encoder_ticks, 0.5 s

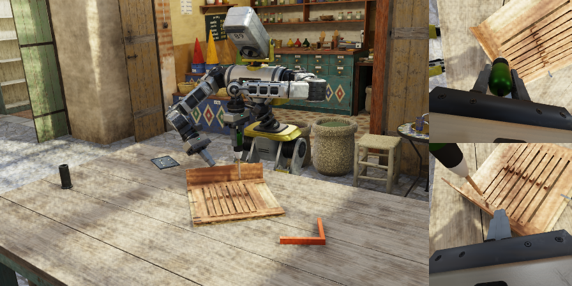R joints 58 18 -61 77 -93 65 -45, 500 57 102, 0 71 -70, 100 0 0, 0. L joints 94 39 -88 100 94 -94 -29, 448 151 189, 0 0 -100, 100 -1 0, 36. Torso joints 364. Base. Camera 1705 1019 677, -75 -59 -30, -60 80 -6
2713,2250,1351,2928,994,2788,1532,0,3122,2490,1043,3187,3122,979,1718,36,364,0,0,2048

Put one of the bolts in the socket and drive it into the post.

2713,2249,1349,2927,993,2788,1532,0,3115,2488,1040,3185,3116,985,1718,26,364,0,0,2048
